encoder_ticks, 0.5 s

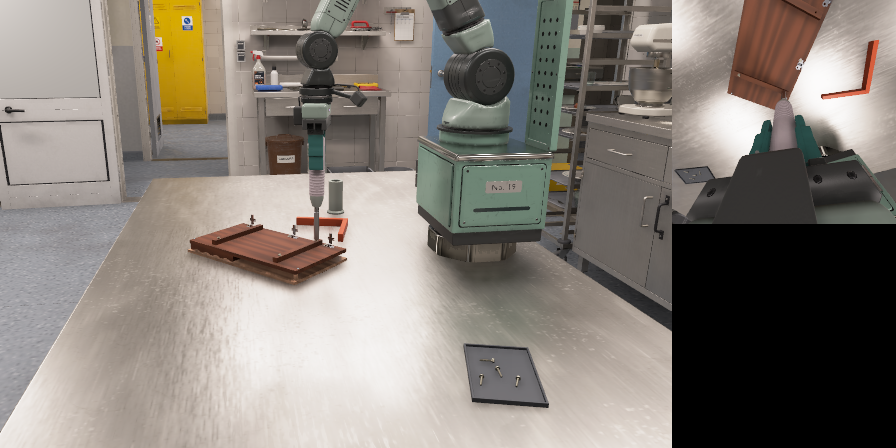R joints -5 23 1 130 0 27 20, 354 8 209, 0 0 -100, -24 -97 0, 32. Camera 513 1210 443, -16 -94 -29, -99 16 0
1989,2304,2057,3530,2046,2359,2275,32

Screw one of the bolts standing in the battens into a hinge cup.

1989,2312,2057,3531,2046,2351,2275,0
